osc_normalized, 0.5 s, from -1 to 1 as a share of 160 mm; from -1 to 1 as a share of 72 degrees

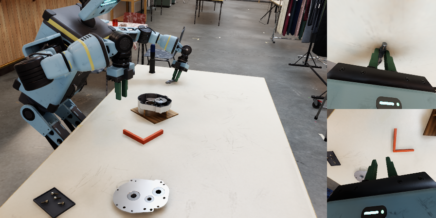R 428 -380 998, 0 0 -100, 34 94 0, 26. L 521 471 777, -25 -43 -87, 86 -50 0, 17. Base. Camera 761 -1359 1446, -15 89 -44, 98 19 5

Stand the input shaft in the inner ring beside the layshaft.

[0.000, 0.000, 0.000, 0.000, 0.000, 0.000, 0.53, -0.002, -0.024, 0.147, -0.006, -0.007, -0.014, 1.00, 0.000, 0.000, 0.000]
